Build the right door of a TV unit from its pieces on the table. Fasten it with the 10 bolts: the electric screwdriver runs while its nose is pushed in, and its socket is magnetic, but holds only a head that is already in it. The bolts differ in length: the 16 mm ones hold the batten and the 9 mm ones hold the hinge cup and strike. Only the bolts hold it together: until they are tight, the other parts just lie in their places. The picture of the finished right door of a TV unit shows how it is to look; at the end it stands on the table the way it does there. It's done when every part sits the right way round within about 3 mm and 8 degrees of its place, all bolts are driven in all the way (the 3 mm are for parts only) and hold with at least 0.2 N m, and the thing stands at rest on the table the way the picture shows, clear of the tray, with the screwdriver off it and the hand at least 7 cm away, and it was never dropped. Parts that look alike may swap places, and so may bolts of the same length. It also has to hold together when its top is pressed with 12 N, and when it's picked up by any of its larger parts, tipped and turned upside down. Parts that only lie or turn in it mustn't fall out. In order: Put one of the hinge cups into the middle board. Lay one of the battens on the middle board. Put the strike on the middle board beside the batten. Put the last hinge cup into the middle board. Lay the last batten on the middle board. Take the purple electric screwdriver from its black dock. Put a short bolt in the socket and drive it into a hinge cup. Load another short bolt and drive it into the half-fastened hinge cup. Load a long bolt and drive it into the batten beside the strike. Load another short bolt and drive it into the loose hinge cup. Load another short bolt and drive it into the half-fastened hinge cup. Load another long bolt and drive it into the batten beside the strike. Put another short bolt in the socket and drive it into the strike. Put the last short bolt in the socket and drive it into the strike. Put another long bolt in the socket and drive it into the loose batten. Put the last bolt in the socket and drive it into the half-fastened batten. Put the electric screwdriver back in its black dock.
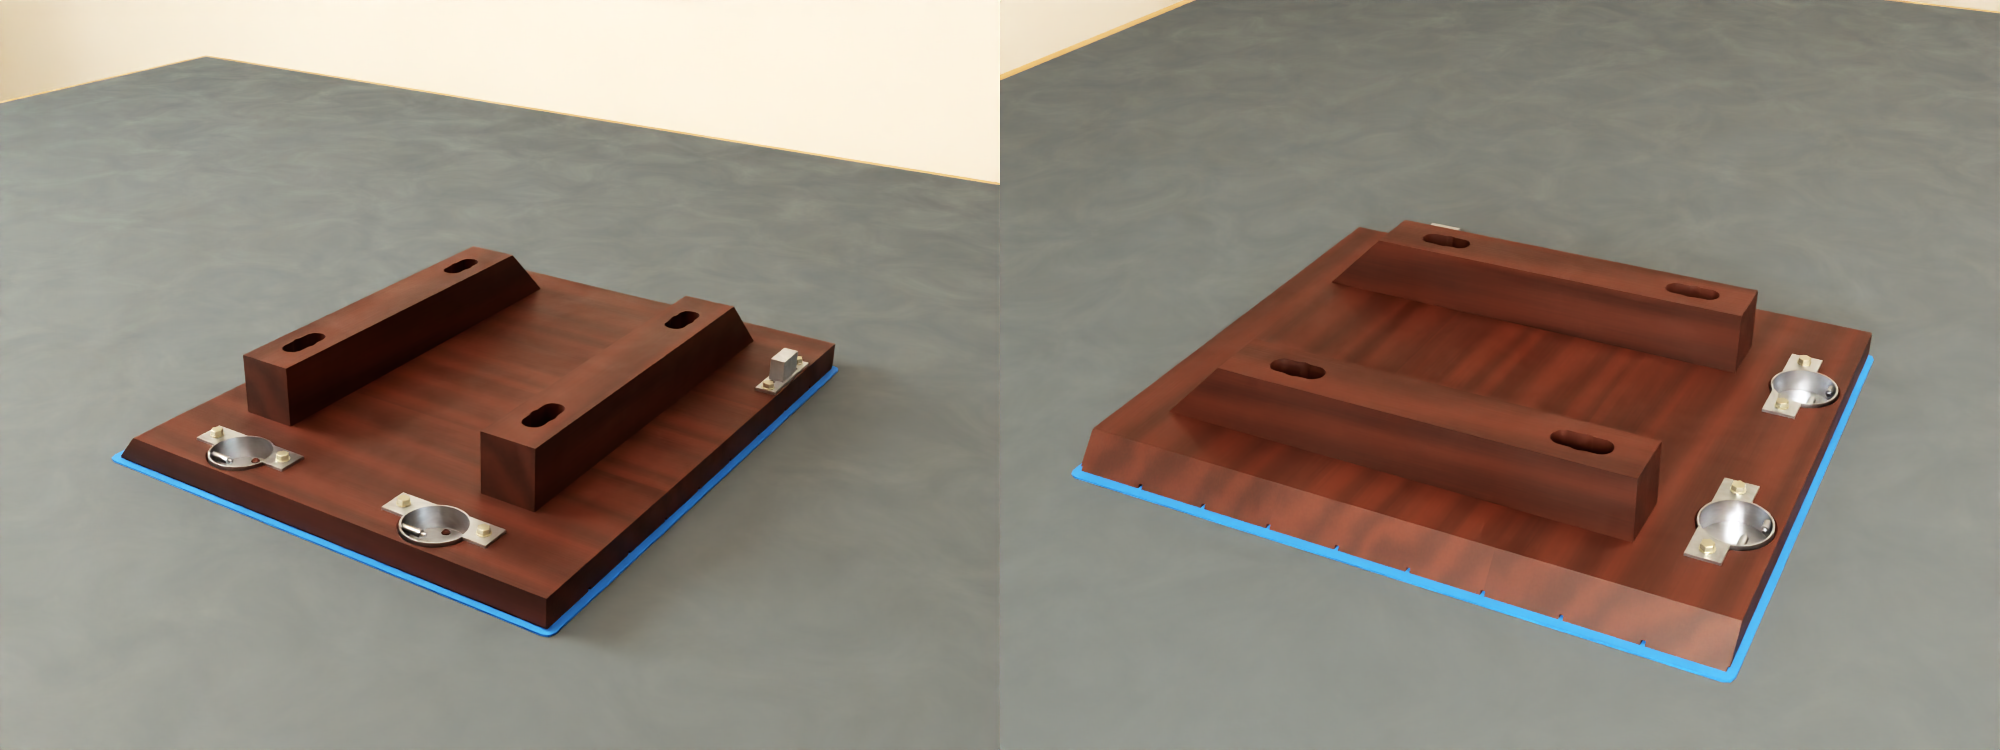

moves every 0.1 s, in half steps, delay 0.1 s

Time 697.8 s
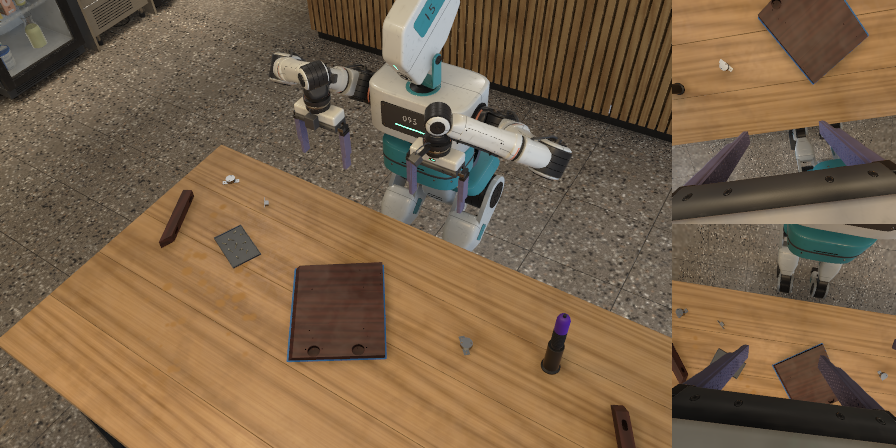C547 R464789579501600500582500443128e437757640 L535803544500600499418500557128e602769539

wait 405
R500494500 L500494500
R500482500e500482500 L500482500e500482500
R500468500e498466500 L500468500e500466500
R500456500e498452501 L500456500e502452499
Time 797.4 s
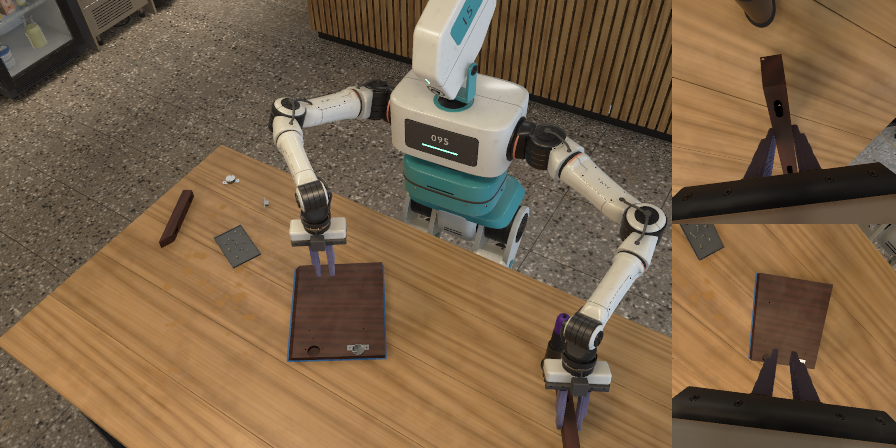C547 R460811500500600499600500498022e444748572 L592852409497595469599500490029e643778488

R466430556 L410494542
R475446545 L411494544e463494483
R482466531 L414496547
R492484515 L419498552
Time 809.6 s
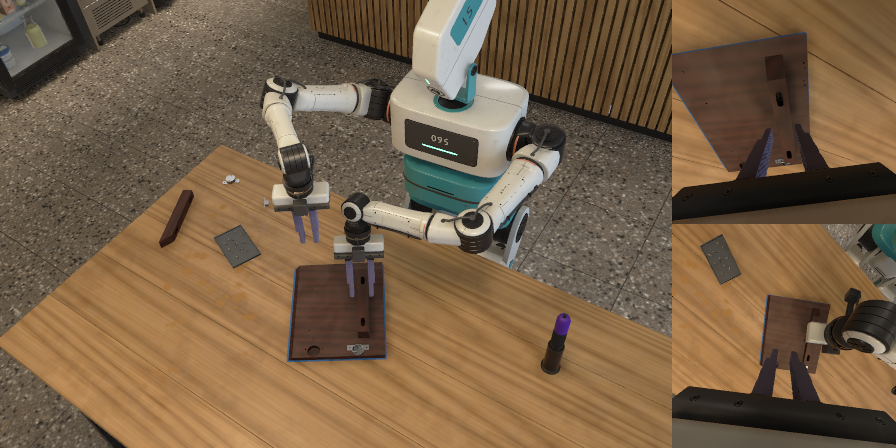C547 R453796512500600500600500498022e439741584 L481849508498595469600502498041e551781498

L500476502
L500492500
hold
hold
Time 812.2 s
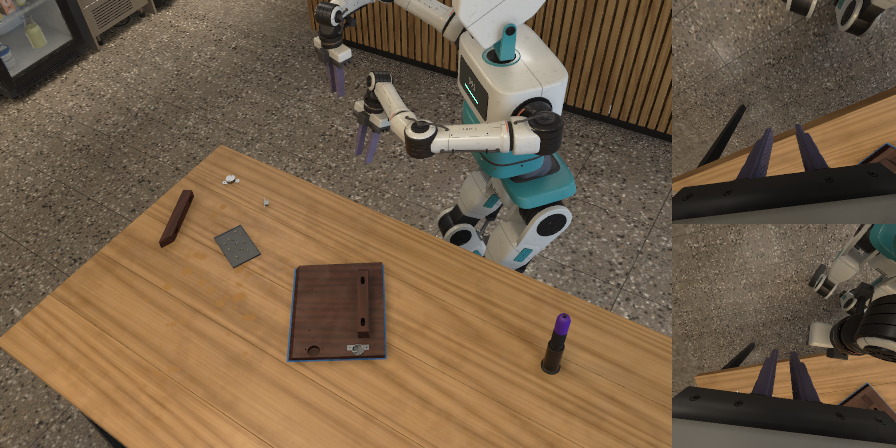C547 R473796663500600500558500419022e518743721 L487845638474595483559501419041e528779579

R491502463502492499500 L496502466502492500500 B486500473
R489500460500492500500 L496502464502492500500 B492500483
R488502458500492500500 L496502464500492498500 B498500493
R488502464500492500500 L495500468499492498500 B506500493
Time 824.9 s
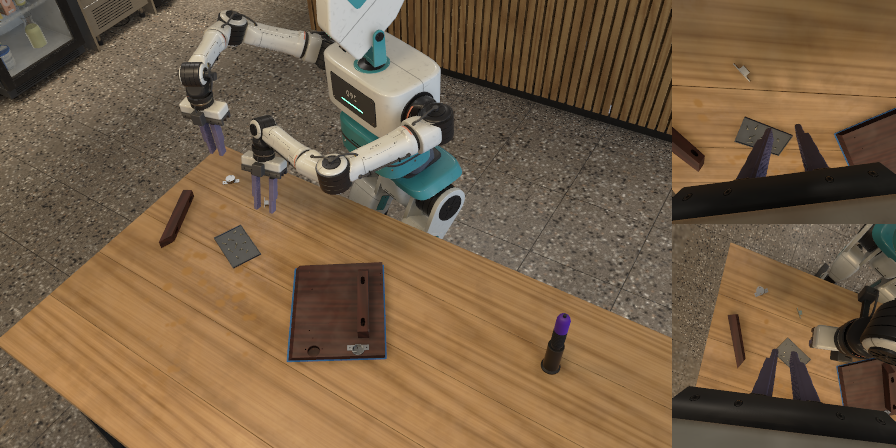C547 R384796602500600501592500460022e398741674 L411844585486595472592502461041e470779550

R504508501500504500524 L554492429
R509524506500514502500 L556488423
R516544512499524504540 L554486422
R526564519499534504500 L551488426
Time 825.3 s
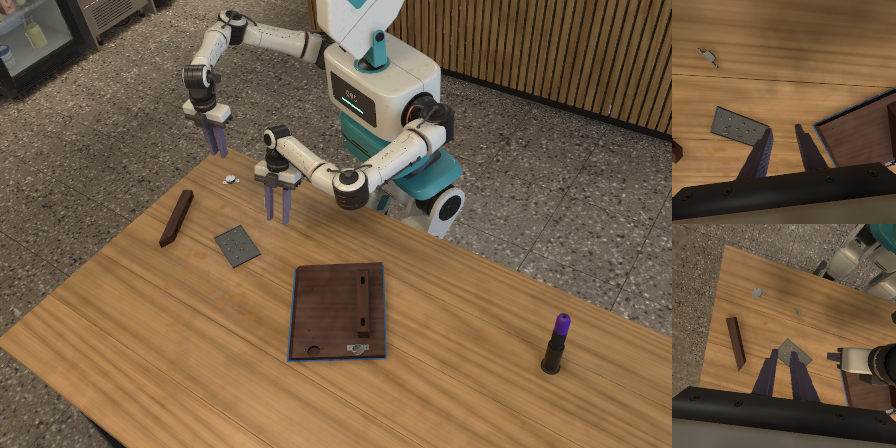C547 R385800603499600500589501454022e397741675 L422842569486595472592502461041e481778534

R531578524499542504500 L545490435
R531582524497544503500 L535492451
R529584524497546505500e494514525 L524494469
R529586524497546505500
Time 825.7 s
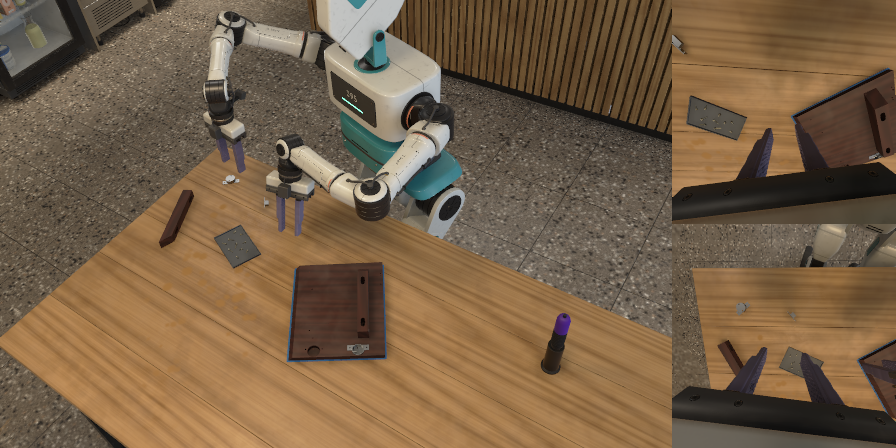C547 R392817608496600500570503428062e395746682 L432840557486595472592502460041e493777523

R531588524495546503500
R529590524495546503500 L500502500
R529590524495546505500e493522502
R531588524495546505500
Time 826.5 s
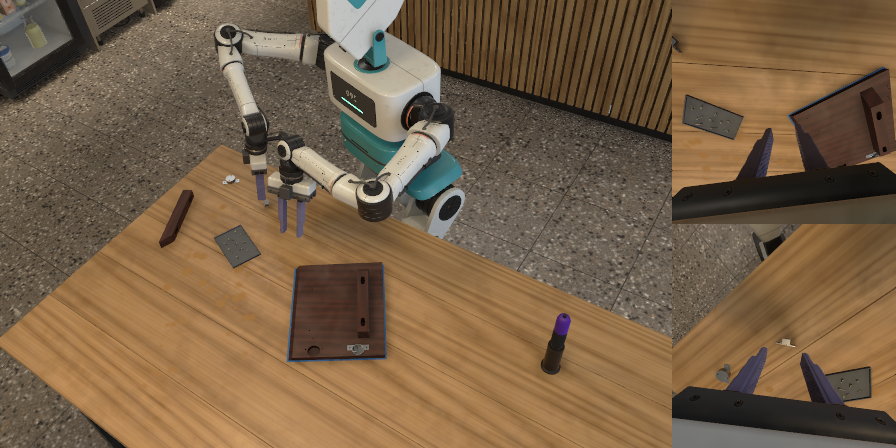C547 R404857617488599498512500401062e391758683 L432840556487595472592501461041e495777522

R500538502500502500500e497514487
R498516500
L500500500
hold
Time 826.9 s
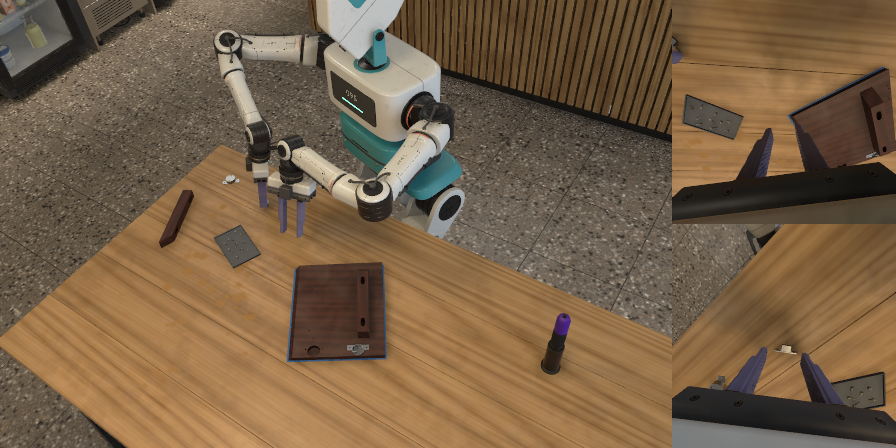C547 R404862617488599498511500401062e391760681 L432840556487595472592501461041e495777522

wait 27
R500502500
R503512497
R508522494
R505526495
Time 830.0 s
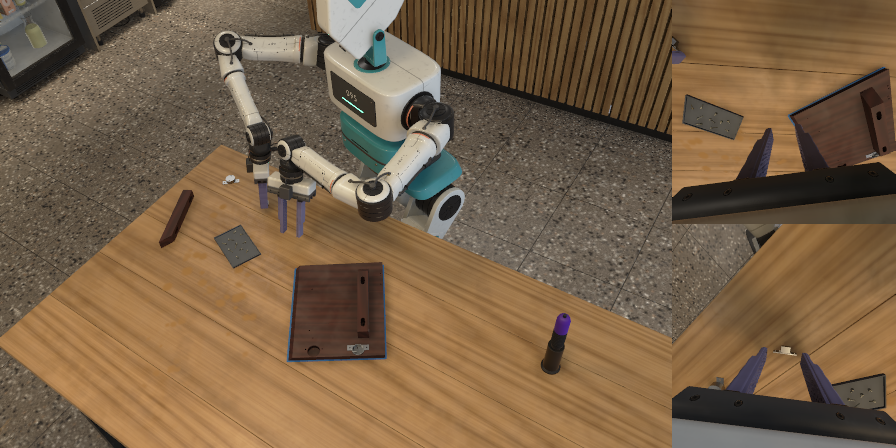C547 R404864617488599498511500401062e391761680 L432840556487595472592501461041e495777522

R502526499
R502518500
hold
hold
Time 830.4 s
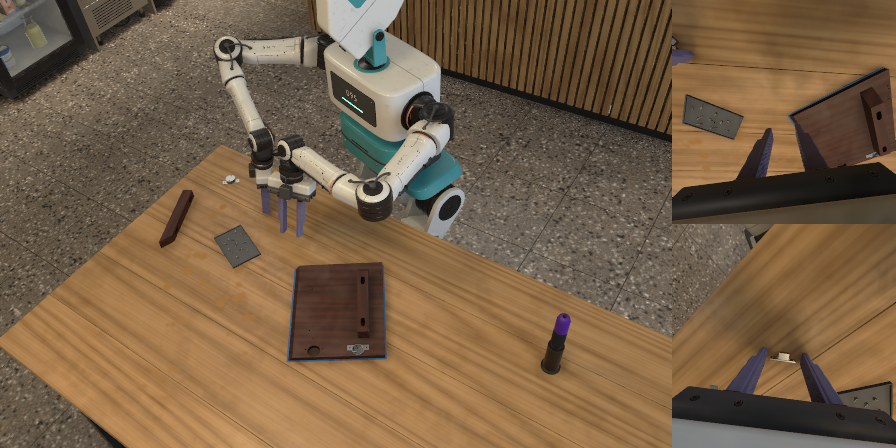C547 R405868617488599498511500401062e390764678 L432840556487595472592501461041e495777522

R498500500500500500460
R498500500500500500460
R498500500500500500460
R500500500500500500460
R500500500500500500490
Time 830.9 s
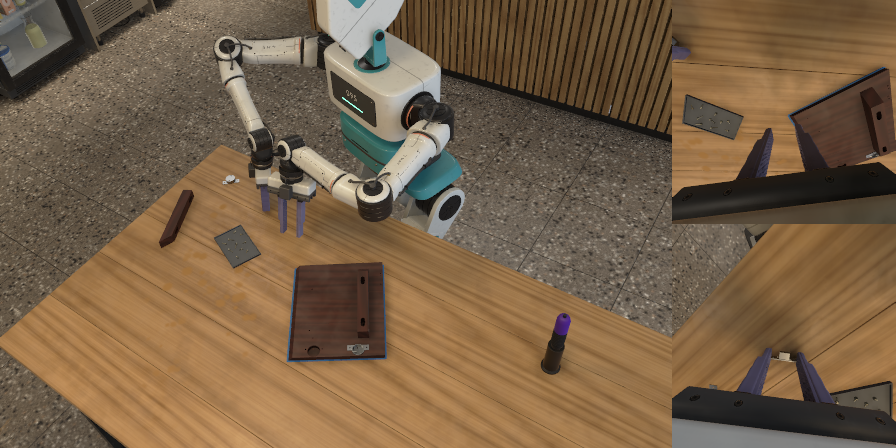C547 R405868617488599498511500401046e390764678 L432840556487595472592501461041e495777522

R500500500500500500490
R500500500500500500490
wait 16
L500500500500500500490
R502488500 L493496494506504501500
R503468503 L483488486513508505482
R510446494497506497500 L475482477522512510500
R519434480494514492500 L471476474532518512500
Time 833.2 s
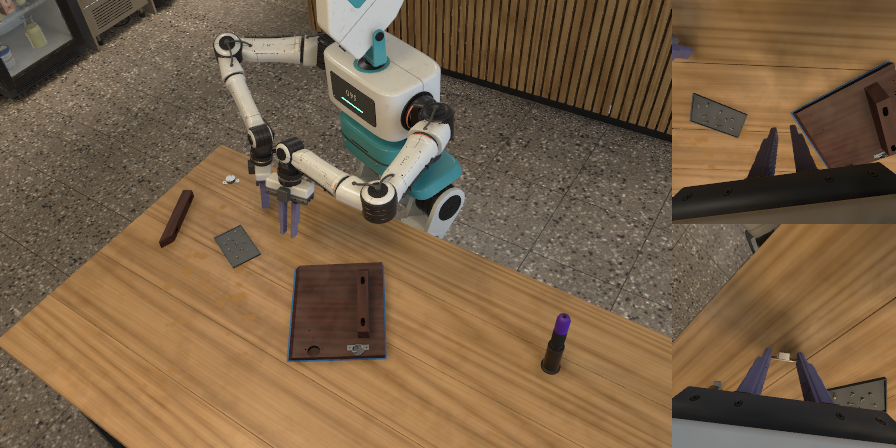C547 R406861616489599497509498400046e391761681 L429838553482597482589509456023e500777518

R528436461489524485500 L477472474536522515500
R540444444483536477500e503484503 L484472480539524518500
R550448438480544471500 L497474489538524520500
R554448437481544469500 L511476498538522522500
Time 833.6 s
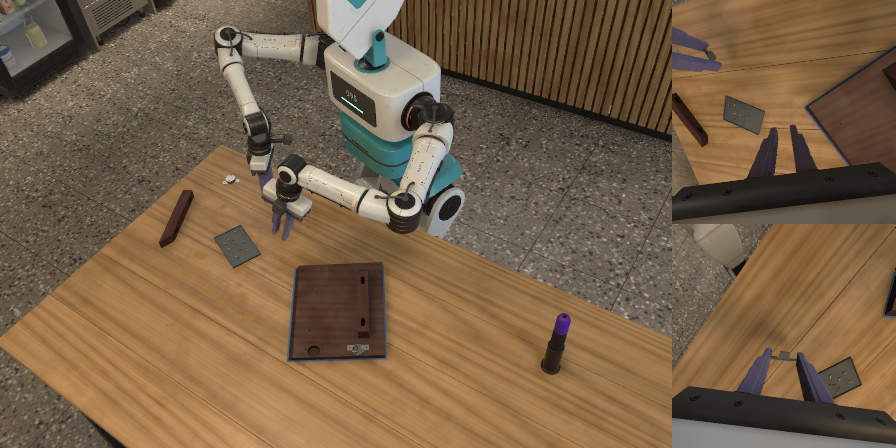C547 R413850607500599489487489401046e391757681 L425832549471595510580530448023e512779513

R554448439483544467500 L527476509538522522500
R553446441486544464500 L539478518538524523500
R551446440489544462500e499498494 L550482524538522523500
R550446438491542463500 L558482531536520523500
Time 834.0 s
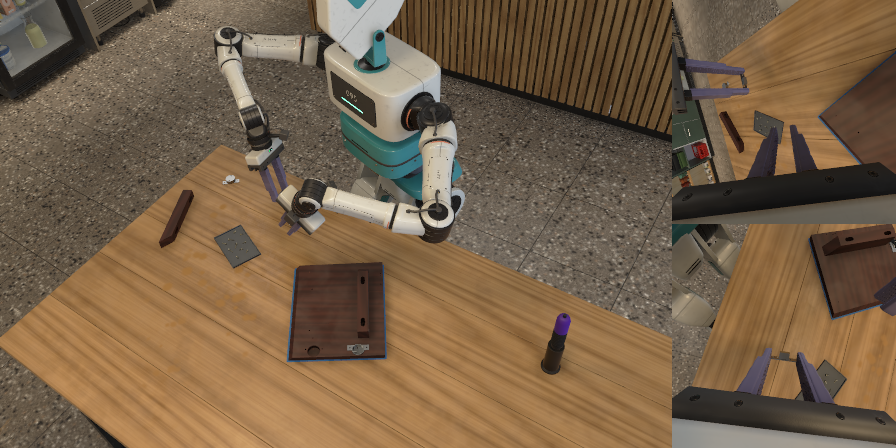C547 R425838594520595475451487414046e391758681 L432827551459581542563558448023e530786510

R550446438493540461500 L566482534532518522500
R550448440496540458500 L568486541530516520500
R547468443496532464500 L549496545523514514500
R543500449498522475500 L519512548514510510500
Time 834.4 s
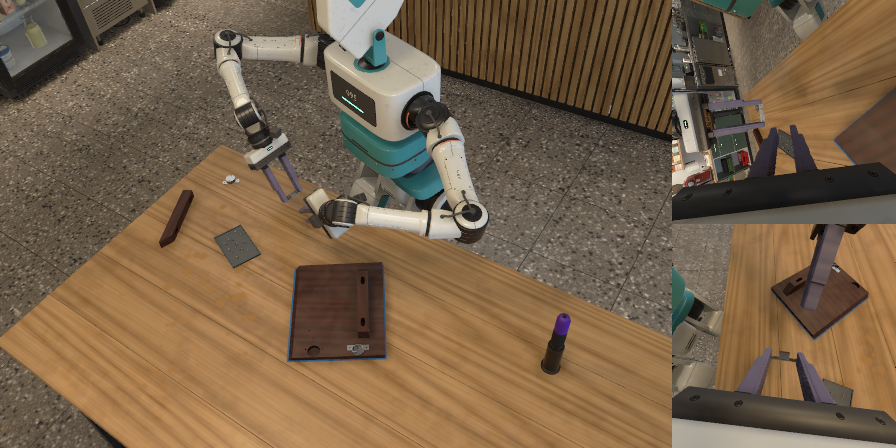C547 R436826580537585463426503433046e391758678 L446824560454562564546578457023e551790511

R535522459497512485500 L498522543509504504500
R525532473e503508472 L487524536504502501500
R515524487 L487516521
L494508509
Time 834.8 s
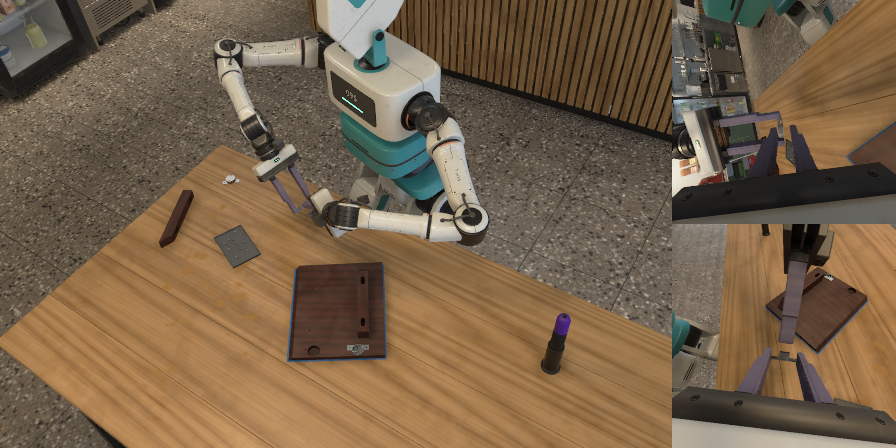C547 R443831573542581459421510439046e391761670 L445828569455557569542582460023e552793512

hold
hold
hold
hold
R500500500
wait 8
R500500500500502500500
hold
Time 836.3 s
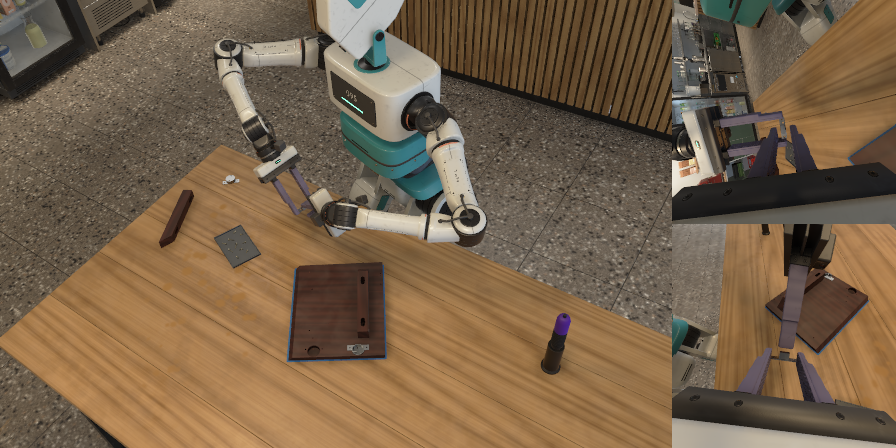C547 R443831573542581459421510439046e392761670 L445829569455557568542581460023e551794512

hold
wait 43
L500500502
L494504507500498502500
L488508514499498504500
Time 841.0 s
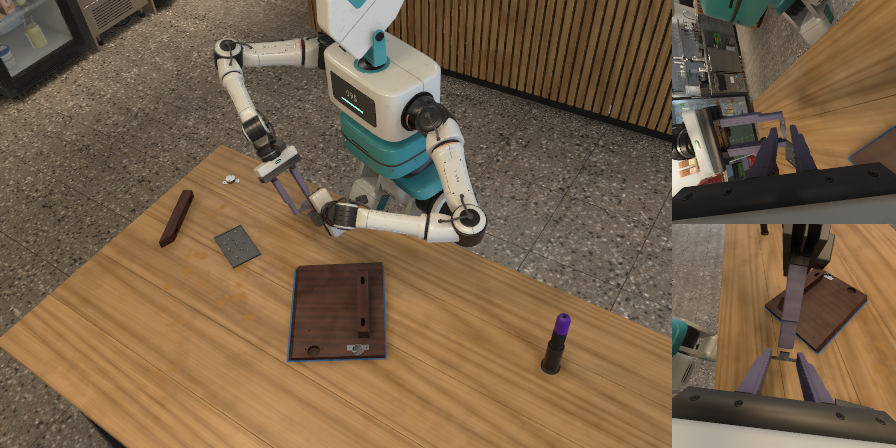C547 R443831573541581459421510439046e392761670 L444829569454557568542581460023e551794512

L486512517
L486514517
hold
L500504502
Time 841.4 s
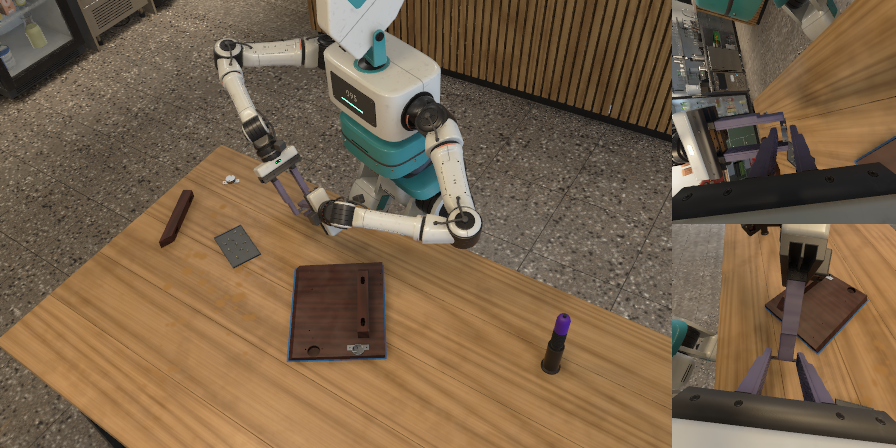C547 R443831573541581459421510440046e392761670 L442831573453557568541582460023e548796512

L500500500
L500500500500500500477
hold
hold
L500500500
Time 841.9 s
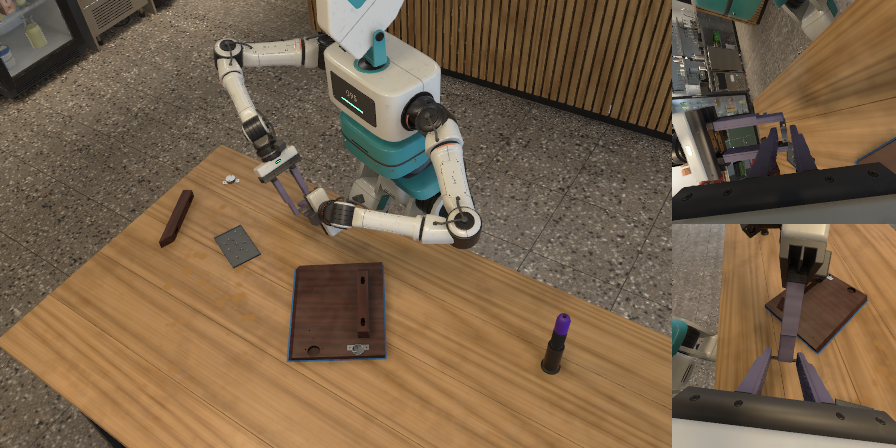C547 R443831573541581459421510439046e392761670 L442832573453557568541582460008e548796512

hold
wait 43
R500500500500500500515
hold
hold
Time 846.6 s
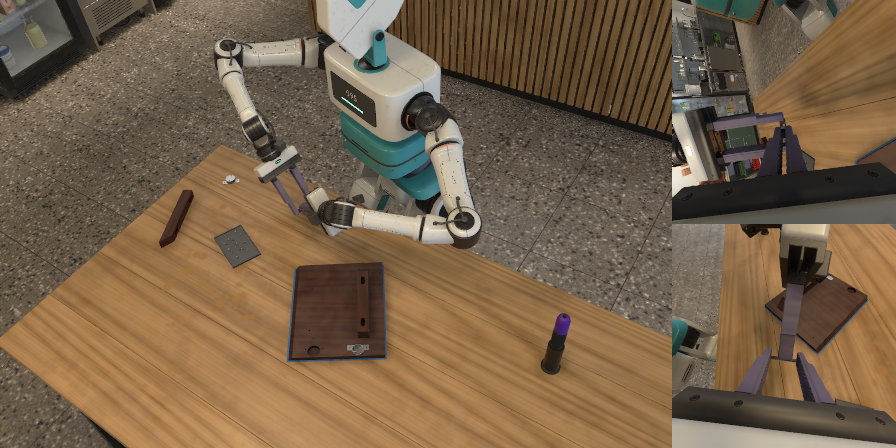C547 R443831573541581459421510439046e392761670 L442832573453557568541582460007e548796512

hold
R498498500
R492486508
R484470517
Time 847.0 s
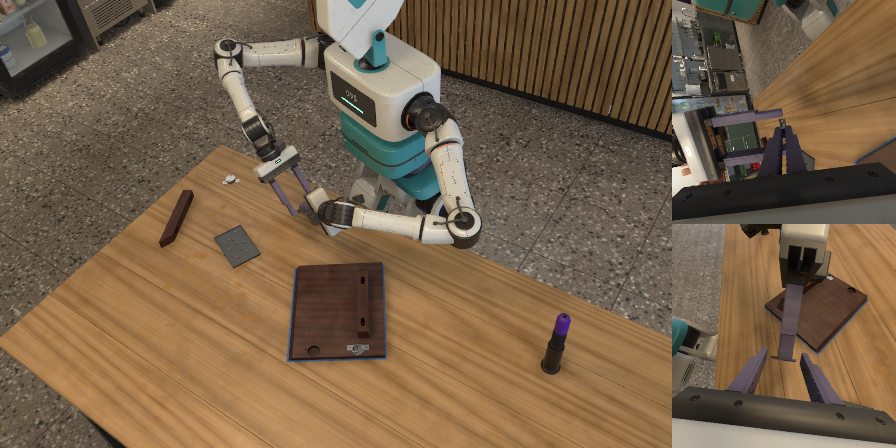C547 R443831573541581459421510439061e392761670 L442832573453557568541582460007e548797512

R473452528
R462444538504504499500 L502500499
R453466550515518496500 L515506487496496491500
R444500561525534492500 L534514471491490479500
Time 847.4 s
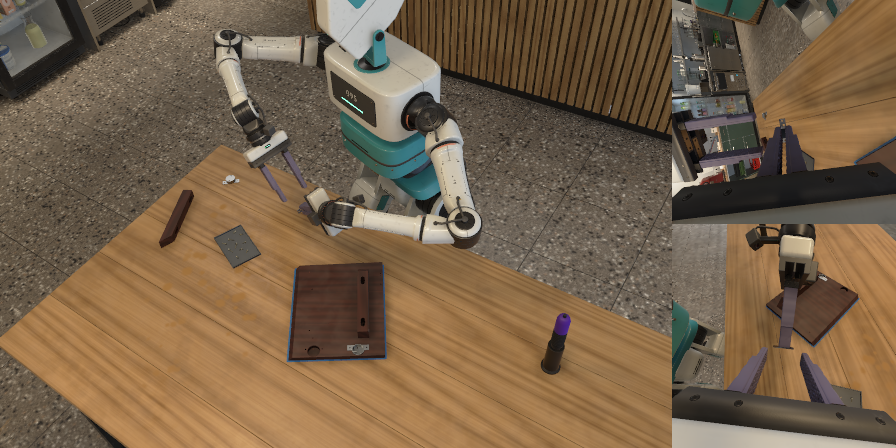C547 R436820580541582460419512442061e391758678 L442832572453557567542581460007e548796512

R441522566531544491500 L555524452485482468500
R441530566533548492500 L570530441481478458500
R440532562532550493500e508484537 L578532434478474454500
R438530561530550495496 L579530431476470455500
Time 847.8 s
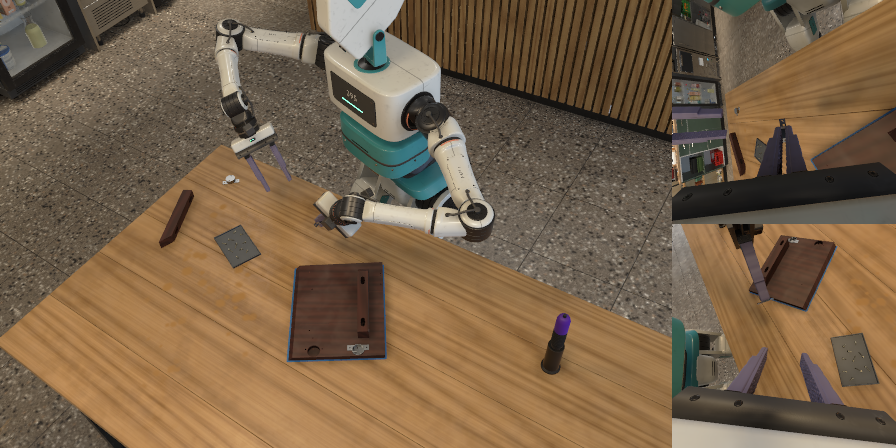C547 R422825594534588467406527477061e392756689 L455837561462575553567562459007e555790511

R439530564530552497500 L582532431475468457500
R442532568528552496500 L586536432473466458500
R443534566527552498506 L586536426471464460500
R442536562527552498500e508492525 L583532421468464463500
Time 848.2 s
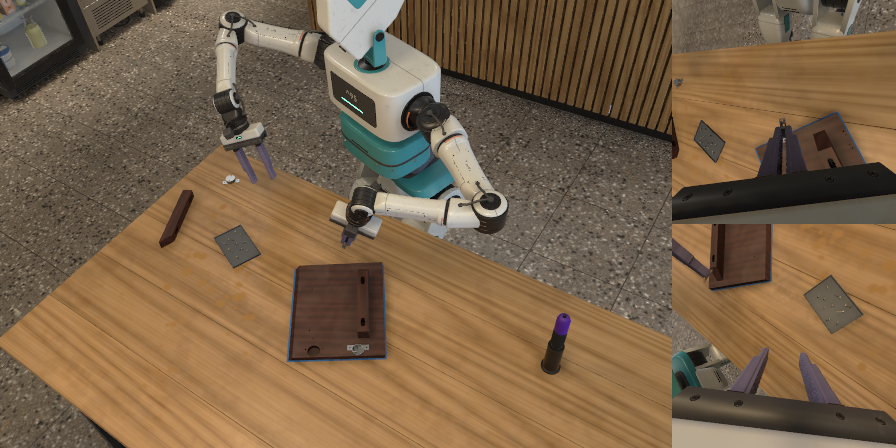C547 R409832608525593474407531522057e394754698 L474845546478593529591530471007e562784512

R442534562525554500500 L582532423467464465500e519484505
R441532564522554501492e507504529 L579532431468464470500
R444534562522554503500e503522530 L557540452476474480500
R446536563521556505500e502528527 L531550475486486488500
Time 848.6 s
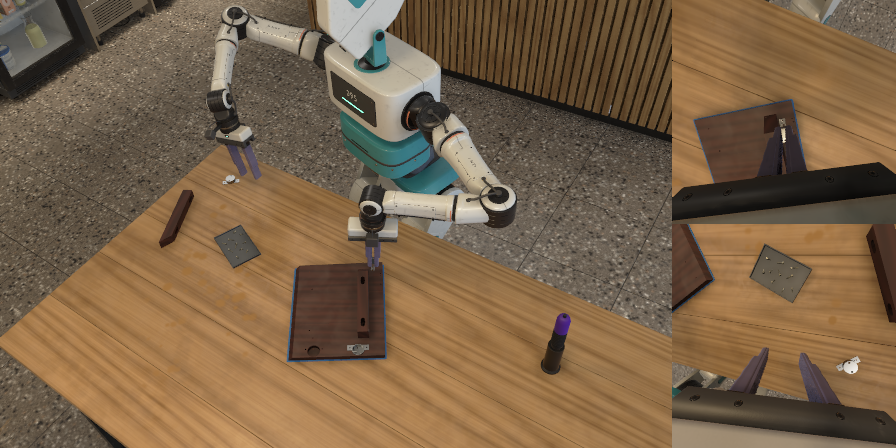C547 R396840622516597483425523562057e395754704 L492852530497600504600504494007e568781514

R442532560519556507500e504524526 L513548489
R440534562517556506500e505528524 L503542497
R439534565517556506500 L500526500
R441534566517554508500
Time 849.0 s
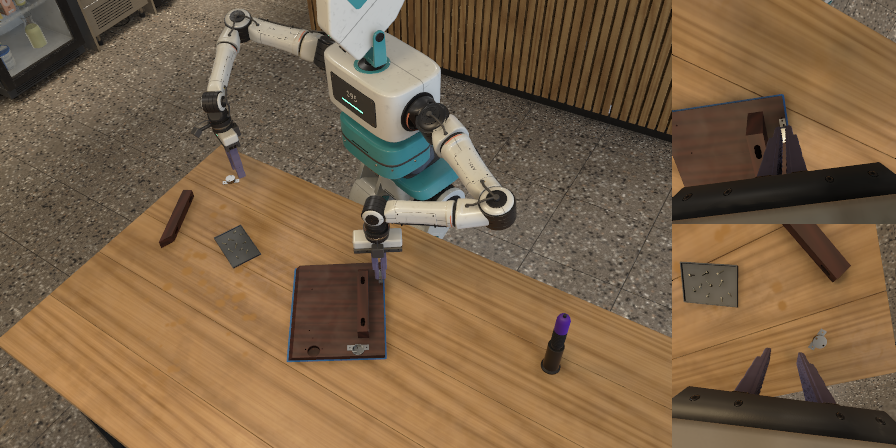C547 R382847636507599492458510590049e396760711 L494862528500600500600500497007e568783514

R447540557514548510500e504526517
R458546545510538509500 Le498496500
R474548529505522505500
R489544510501508502500
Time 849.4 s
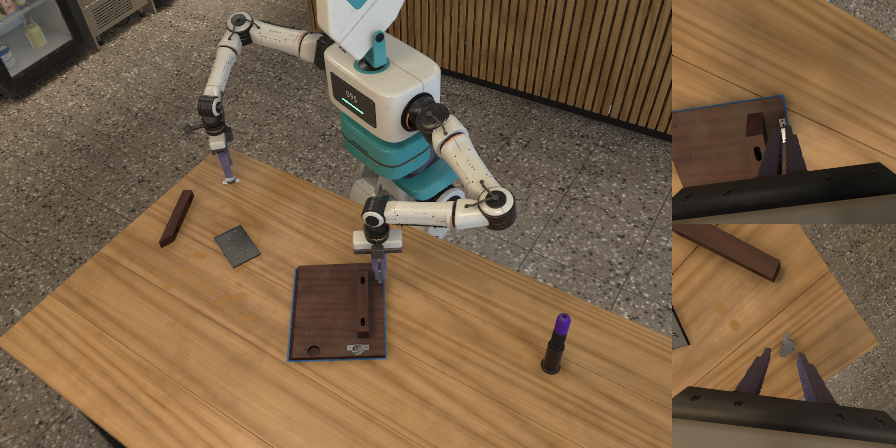C547 R372857647500600500490500599049e397765714 L494862528500600500600500497007e568783514

R500530502
R500510500
hold
hold
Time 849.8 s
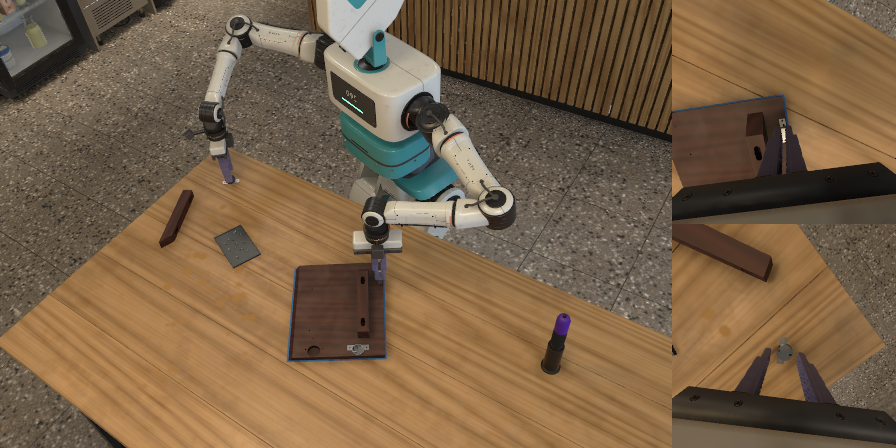C547 R371862648500600501491499600049e396767713 L494862528500600500600500497007e568783514

hold
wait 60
L500504500
L500510502
L500512502
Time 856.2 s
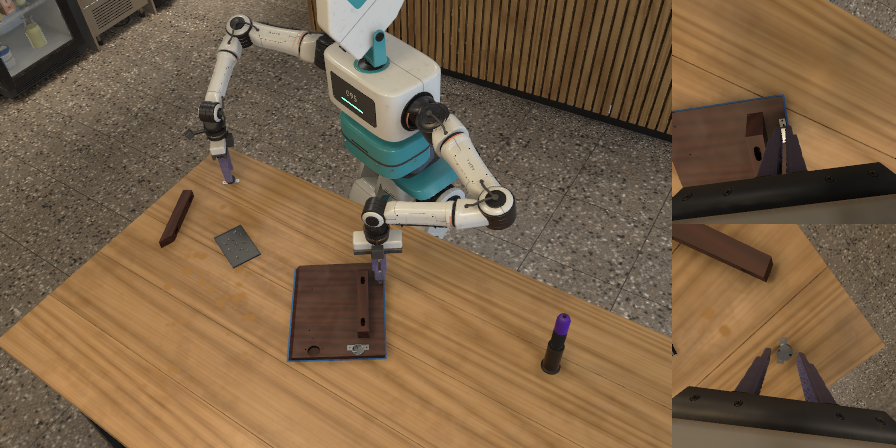C547 R371862648500600501491499600049e396766713 L494863528500600500600500497007e568783514

L500510500
L500506500
hold
hold
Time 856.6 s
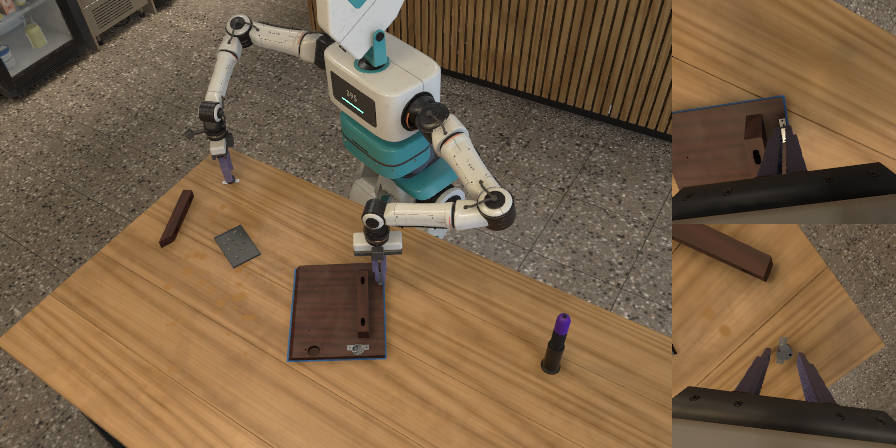C547 R371862648500600500491499600049e396766713 L494864528500600500600500497007e567784514

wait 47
L500504498500500500515
L500504498500500500512
hold
hold
hold
hold
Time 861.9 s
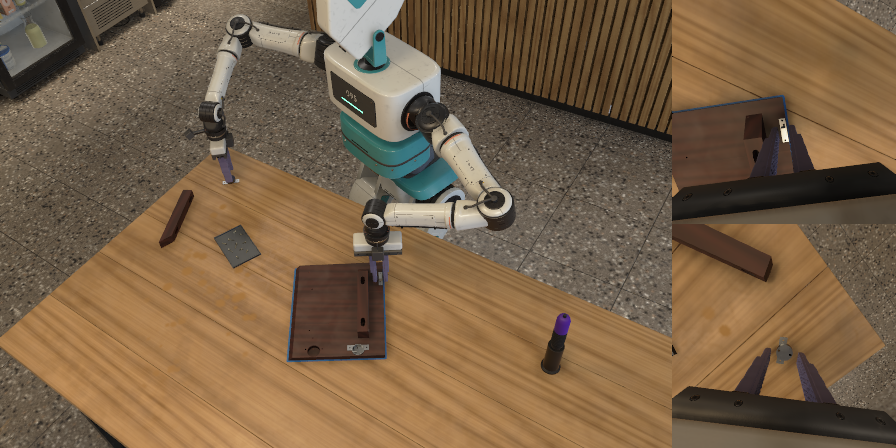C547 R371862648500600501491499600049e396767713 L494865528500600500600500497019e567784514

L500498502
R498500500 L501484502
R496504501 L501464504
R498512501 L501442504
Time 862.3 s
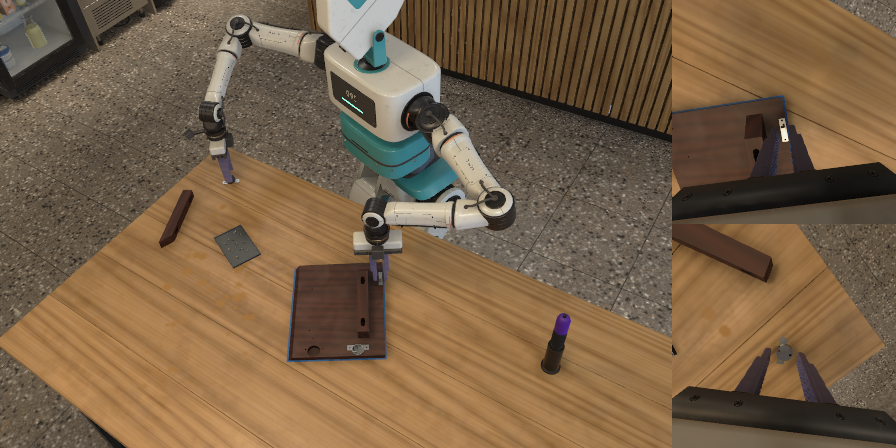C547 R371862648500600501491499600049e396766713 L495862529500600500600500497019e567783514

R502522500 L501428502
R502526500 L500434500
R500524502e498516500 L500450500
R500516502 L500470500
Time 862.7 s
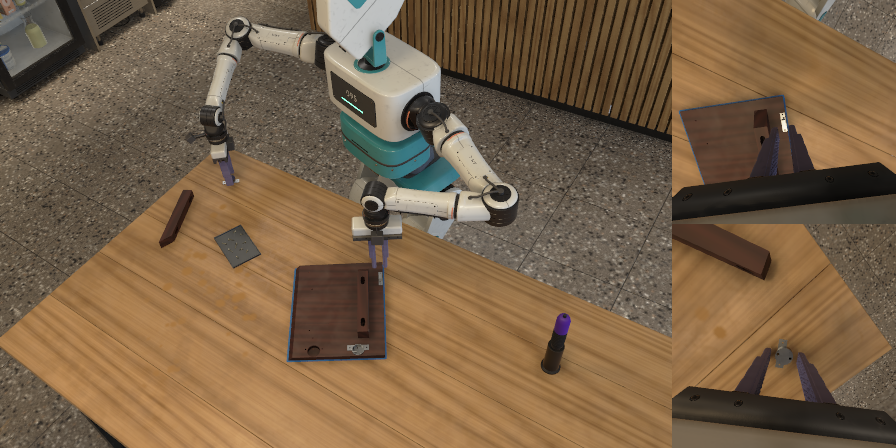C547 R371866648500600501491499600049e395768712 L495848529500600500600500497019e569780514

hold
R500502500
R500500500500500500460
R500500500500500500460
R500500500500500500460
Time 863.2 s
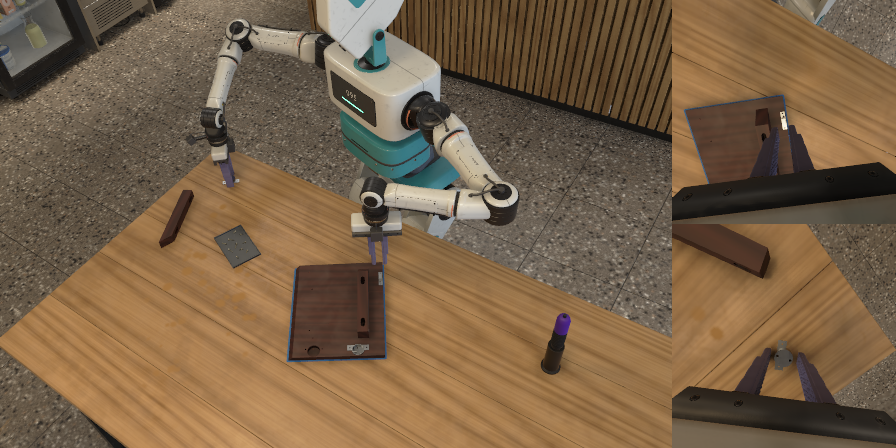C547 R371868648500600501491499600049e395770712 L495846529500600500600500497019e569779514

hold
R500500500500500500490
R500500500500500500490
R500500500500500500490
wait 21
L500500502500500500524
R500486502 L490496506505498505500
R500468502 L476492513514496512540
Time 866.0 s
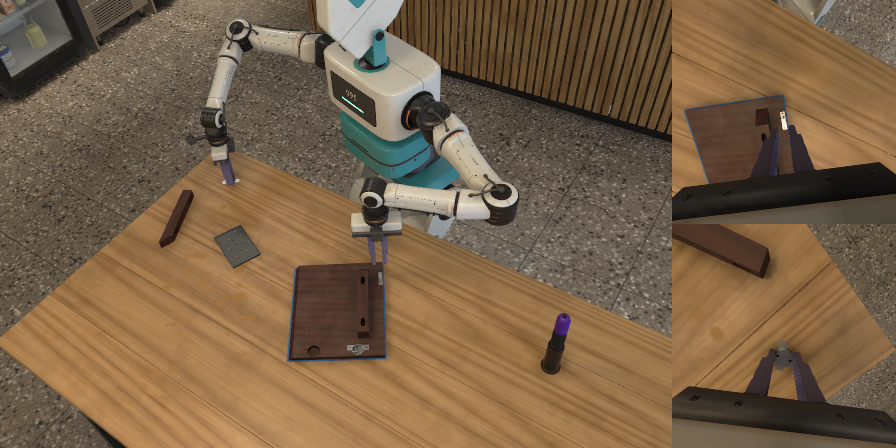C547 R371868648500600501491499600032e396769713 L494846529499600500600501498019e569779514

R511448490495494497500 L466488521522494518540
R525438473486488488500 L457484527527492523524
R537444451476480482500 L452480529531492526500
R548458429467472476500 L447476530533492526500
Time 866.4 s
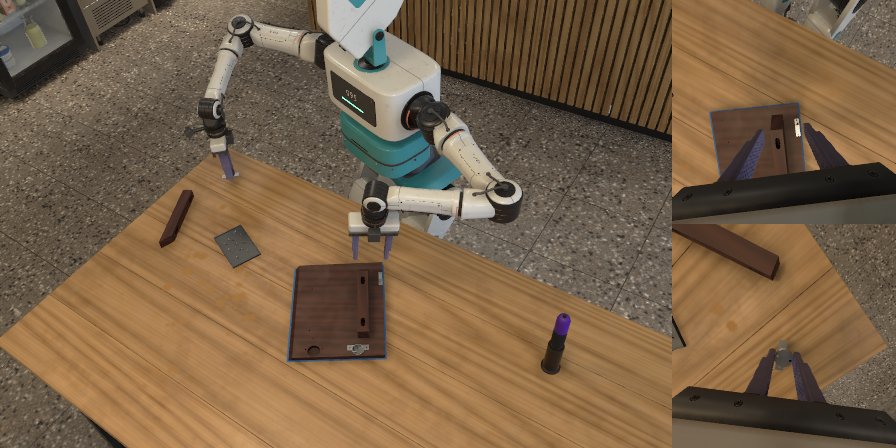C547 R373858646503600496487505599032e397767716 L487843533487598514599513503072e571778515

R557466419461470474500 L447474530535490527500
R559464420457470475500 L451472531535490525500
R558460421454470477500 L453470532535492525500
R556458423452472478500 L453472532535492525500
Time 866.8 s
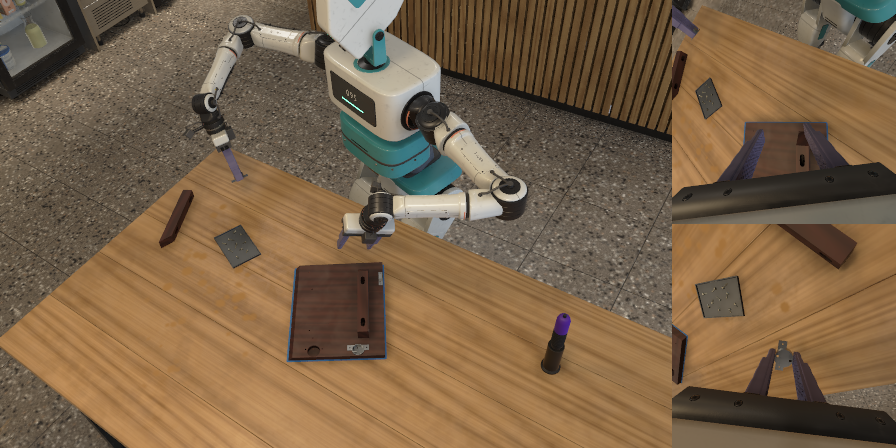C547 R387848627528591468468540586032e397771716 L475837541464585539593531517072e574777517

R553460424449474480500 L453472532535494525500
R553460426449476481500e496522491 L451470531538494523500
R555458425448478485500 L449468531538494523500
R558456423446480487500 L452468529536494523500
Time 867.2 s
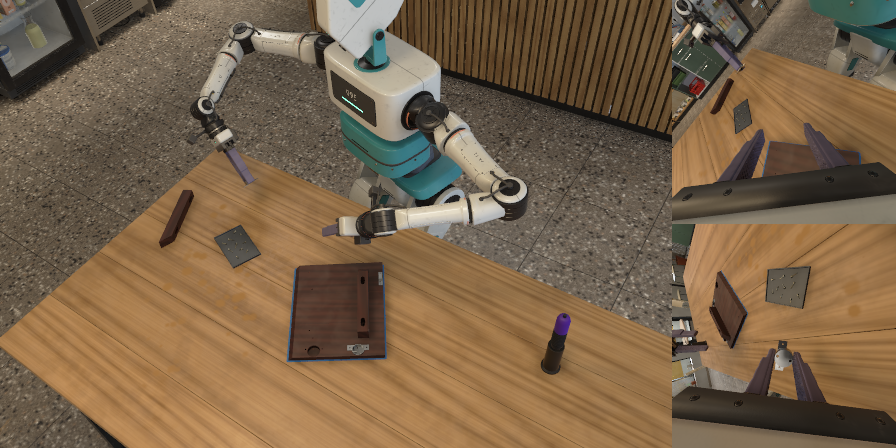C547 R399839611549568446462573557032e396776714 L464830548448563558585541532072e573779516

R559456426446482487500 L452468528536494523500
R554456429445484489500 L452466528538496523500
R551456432443488490500 L453466526538496522500
R551456434443490490500 L454468522538496522500
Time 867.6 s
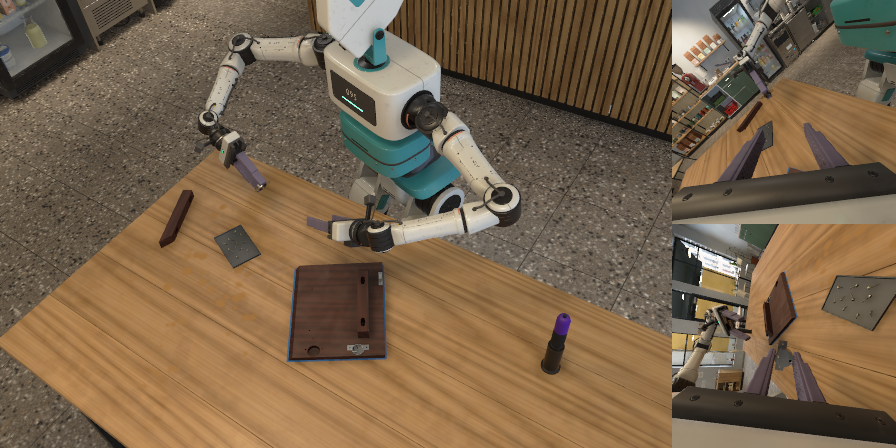C547 R412829595562537431464592517032e395786709 L453823554437535569576545547072e569785515

R552456437442492492500e498560465 L455470526536498521500
R551456434444496493500 L454474530531498518500e462544495
R548464438458498494500 L457482533522498511500
R547474443474500496500 L463492534511500507500
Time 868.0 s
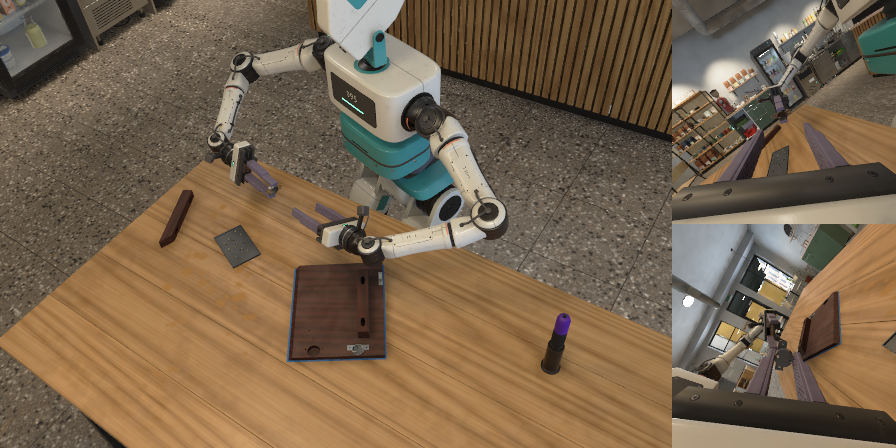C547 R423820581567503426471593476032e395799699 L443817560433508574569542559072e561794514

R543488451488502497500 L472502530
R536494461 L478504523
R524498479 L488502516
R510500492 L496500507
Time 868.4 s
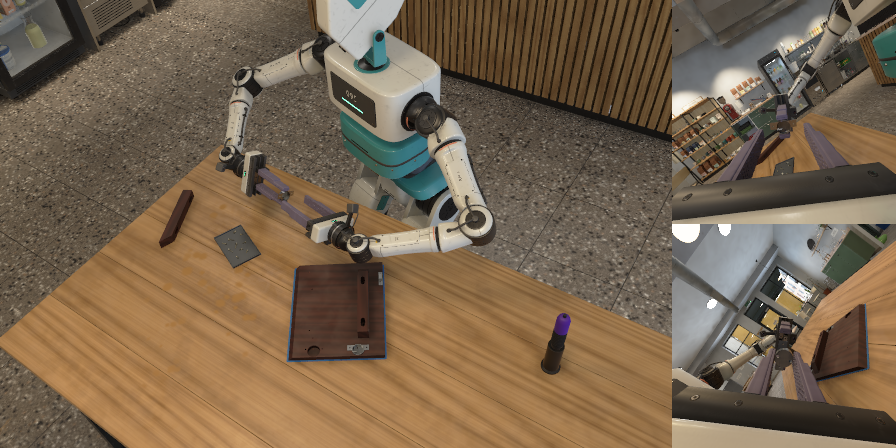C547 R432817571567495426472591469032e396803693 L437817566433504574569541560072e556798514

hold
hold
hold
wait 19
L496500507
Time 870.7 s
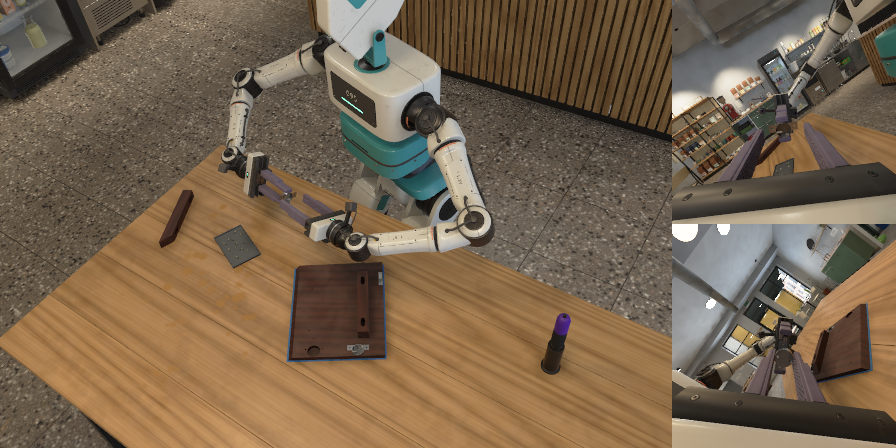C547 R432817571567496426472591469032e396803693 L436817567433505574569541560072e556798514

L488498516501500502500
L485496519
L483498519
L487498513
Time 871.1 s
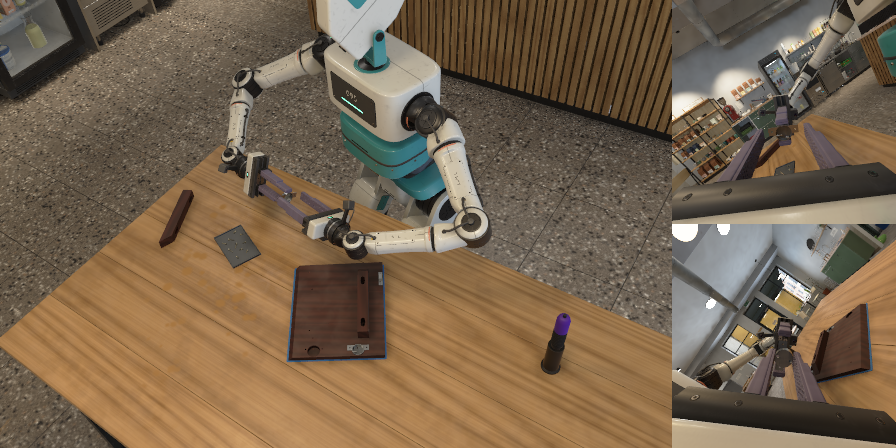C547 R432817571567496426472591469032e396803693 L434817569433503574568542560072e554799514

L494500507
hold
hold
L500500498500502500460
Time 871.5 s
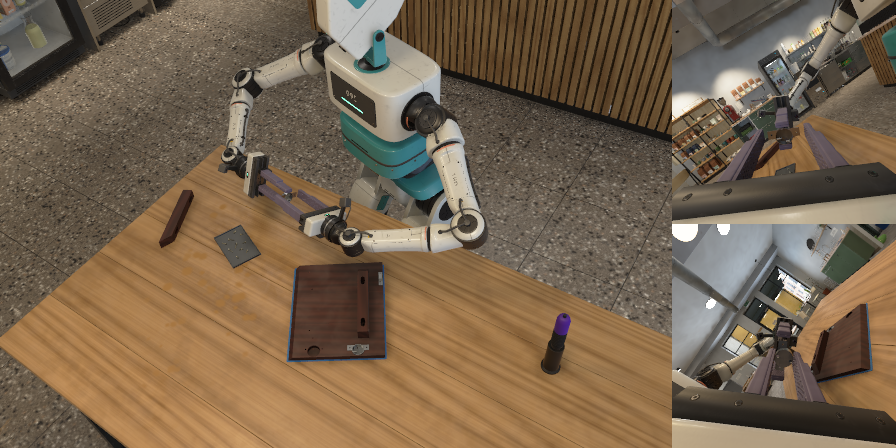C547 R432817571567496426472591469032e396803693 L433817571433503574568542560072e552800514

L500500498500502500460
L500500500500500500460
hold
L500500500500500500460
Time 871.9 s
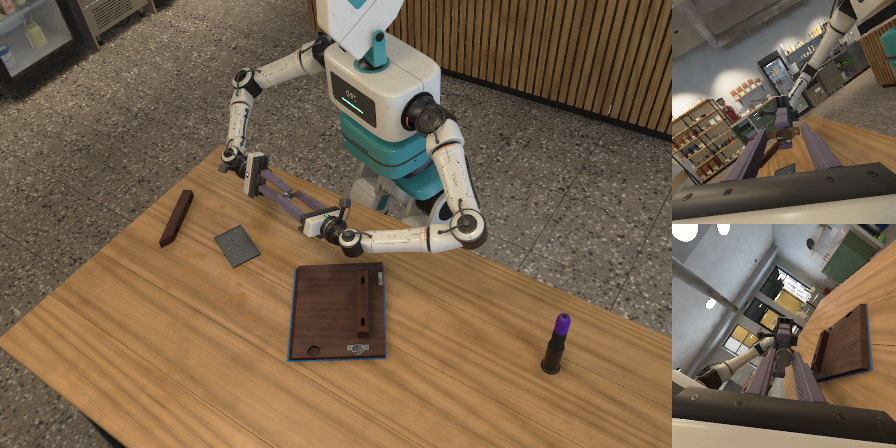C547 R432817571567496426472591469032e396803693 L433817571433503574569542560057e552800514

L500500500500500500490
L500500500500500500490
L500500500500500500490
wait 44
R500500500500500500515
hold
hold
hold
hold
